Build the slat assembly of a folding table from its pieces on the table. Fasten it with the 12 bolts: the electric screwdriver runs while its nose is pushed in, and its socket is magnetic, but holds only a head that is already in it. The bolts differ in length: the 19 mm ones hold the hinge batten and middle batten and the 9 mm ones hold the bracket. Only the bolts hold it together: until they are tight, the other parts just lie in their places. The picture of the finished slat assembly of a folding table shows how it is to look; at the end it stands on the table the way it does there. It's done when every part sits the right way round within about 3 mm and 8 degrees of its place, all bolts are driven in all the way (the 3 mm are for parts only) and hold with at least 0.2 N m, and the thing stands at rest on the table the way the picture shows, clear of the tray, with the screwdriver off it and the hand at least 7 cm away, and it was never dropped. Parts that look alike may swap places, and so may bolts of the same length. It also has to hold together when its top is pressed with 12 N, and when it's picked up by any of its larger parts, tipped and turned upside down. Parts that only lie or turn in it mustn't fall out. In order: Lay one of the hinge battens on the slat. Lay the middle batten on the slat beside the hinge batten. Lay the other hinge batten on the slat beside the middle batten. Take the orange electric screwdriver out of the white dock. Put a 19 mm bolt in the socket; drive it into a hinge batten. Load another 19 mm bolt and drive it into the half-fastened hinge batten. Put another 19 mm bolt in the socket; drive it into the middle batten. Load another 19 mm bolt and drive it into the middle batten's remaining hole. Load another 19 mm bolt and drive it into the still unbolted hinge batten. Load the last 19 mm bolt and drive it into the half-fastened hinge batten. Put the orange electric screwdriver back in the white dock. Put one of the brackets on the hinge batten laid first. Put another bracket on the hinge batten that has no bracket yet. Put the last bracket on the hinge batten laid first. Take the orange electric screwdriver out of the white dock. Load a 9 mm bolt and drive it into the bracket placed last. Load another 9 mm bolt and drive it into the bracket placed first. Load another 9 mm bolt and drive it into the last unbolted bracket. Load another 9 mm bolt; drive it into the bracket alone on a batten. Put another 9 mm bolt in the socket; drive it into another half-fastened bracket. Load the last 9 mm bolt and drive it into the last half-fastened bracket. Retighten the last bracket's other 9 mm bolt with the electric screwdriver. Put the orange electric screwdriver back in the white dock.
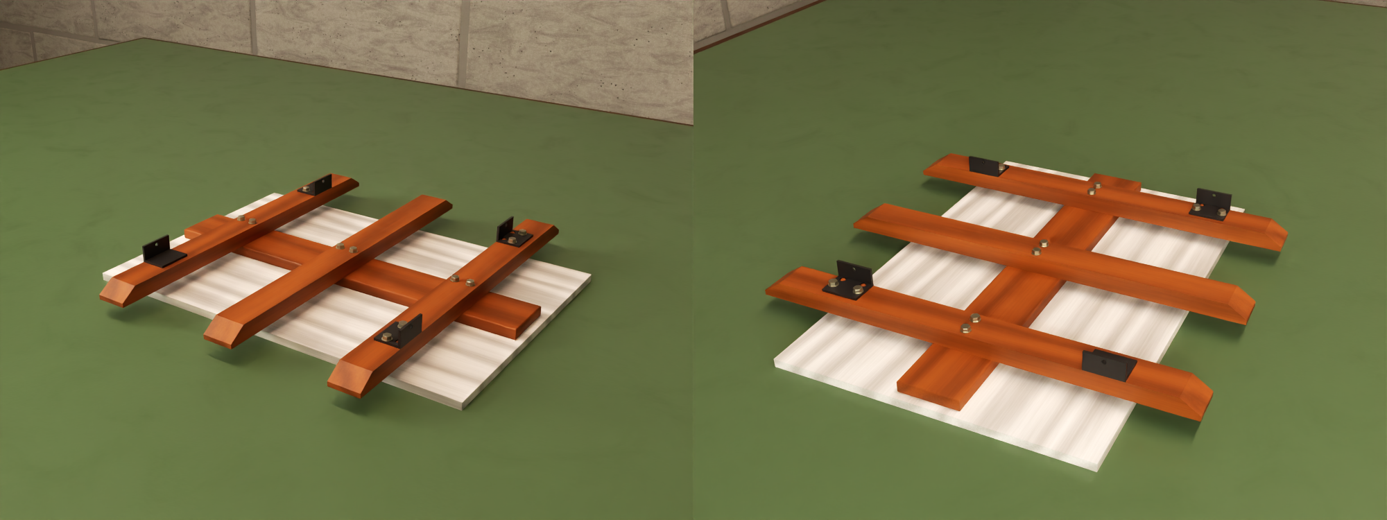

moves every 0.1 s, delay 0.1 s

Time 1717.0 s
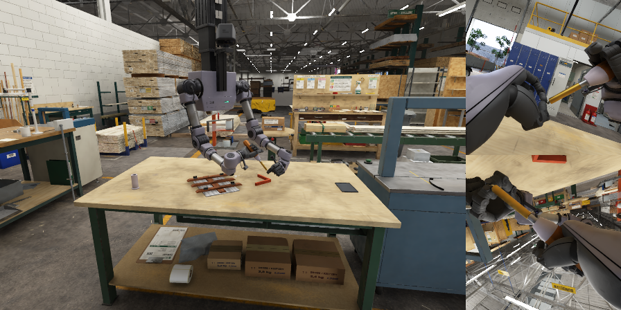C515 R542582621584446507517539591000t535563603i521537568m505536568r489532564l475529562e447582655 L550618608422529445465552578000t516460608i521448609m505457569r488458561l473461555e540577709

Ri498510489m504510490r503512488l501511485 L497498500
Ri498510489m504510490r503512488l501511485
Ri498509489m504510490r503512488l501511484
Ri498509489m504510490r503512488l501511484 L500498499
Ri498510489m504510490r503512488l501511484 L500498498501500500500
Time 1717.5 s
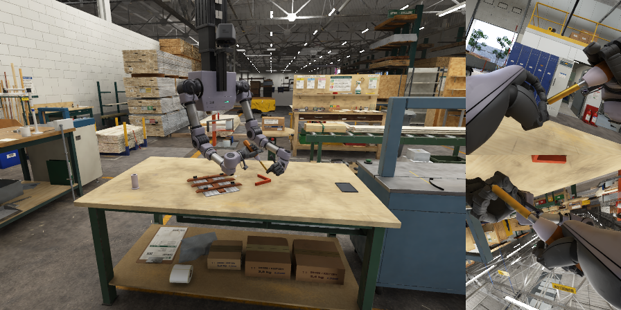C515 R542582621584446507517539591000t535563603i521537568m505536568r489532564l475529562e447582655 L549617608422529445465552578000t515459608i521448609m505457569r488458561l473461555e538578710

Ri498510489m504510490r503512488l501511484 L500499499506498504500
Ri498510489m504510489r503512488l501511484 L499501501510495509500
Ri498510489m504510489r503512488l501511484 L498502503512494511500
Ri498509489m504510490r503512488l501511484 L499502502512494510500
Ri498509489m504510490r503512488l501511485 L500500501508496506500
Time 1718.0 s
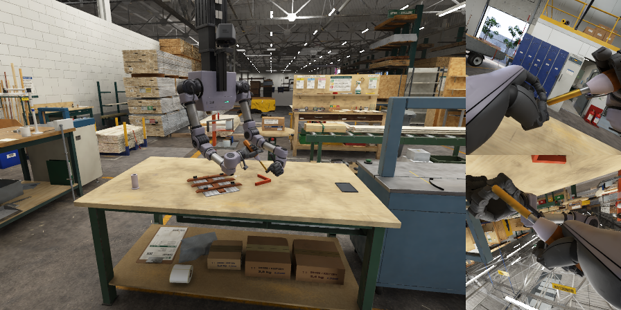C515 R542582621584446507517539591000t535563603i521537568m505536568r489532564l475529562e447582655 L549617609422528444455536581000t515459608i521449609m505457569r488458561l473461555e534580714

Ri498510489m504510490r503512488l501511485
Ri498510489m504510490r503512488l501511484 L501501499
Ri498510489m504510489r503512488l501511484 L502502499500500500500
Ri498510489m504510489r503512488l501511484 L503503499
Ri498510489m504510490r503512488l501511484 L503503499
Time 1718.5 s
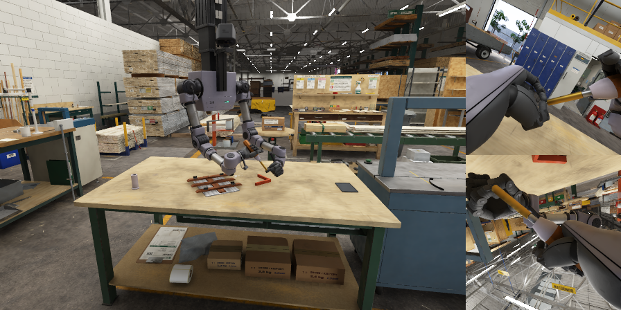C515 R542582621584446507517539591000t535563603i521537568m505536568r489532564l475529562e447582655 L549618609422528443451531582000t516459608i521449609m505457569r488458561l473461555e531581715

Ri498509489m504510490r503512488l501511484 L503503498
Ri498509489m504510490r503512488l501511485 L502503498
Ri498510489m504510490r503512488l501511485
Ri498510489m504510490r503512488l501511484
Ri498510489m504510489r503512488l501511484
Ri498509489m504510489r503512488l501511484 L501500500
